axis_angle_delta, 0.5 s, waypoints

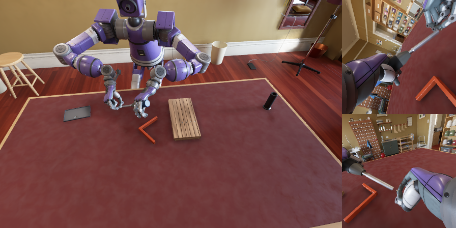R 545 -12 85, 26 62 -74, 93 -36 3, 0, tips 18 42 105, 19 54 107, 7 45 62, -11 43 56. L 629 148 143, 54 18 -82, -66 69 -29, 0, tips 19 -68 114, 22 -74 125, 5 -42 121, -13 -61 121. Base. Camera 1212 335 789, -68 -6 -73, -11 99 2

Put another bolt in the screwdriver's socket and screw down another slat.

right position: 0.4 0.9 0.7; rotation: -0.51 -0.21 -0.83 0.1; thumb: 0.0 0.4 -0.1; index: 0.1 -0.4 -0.3; middle: 0.0 0.0 0.1; ring: 0.0 0.0 0.0
left position: 0.0 0.0 0.1; rotation: -0.73 0.67 -0.15 0.1; thumb: 0.3 -2.0 -1.5; index: -0.1 1.0 -0.2; middle: 0.0 0.6 -0.3
base: 0.0 0.0 0.0
